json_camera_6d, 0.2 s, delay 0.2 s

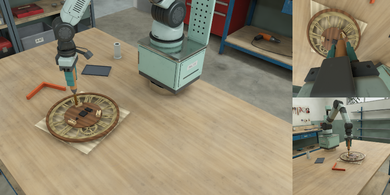R -306 -72 1083, -4 78 63, 4 -62 78, 34. Camera 791, 2 -79 -62
{"arm": {"position": [-0.306, -0.072, 1.083], "rotation": [-0.999, -0.053, 0.008, 0.040, -0.625, 0.780], "gripper": 0.034}}

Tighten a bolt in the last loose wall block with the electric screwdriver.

{"arm": {"position": [-0.304, -0.071, 1.082], "rotation": [-0.998, -0.062, 0.001, 0.040, -0.629, 0.776], "gripper": 0.000}}
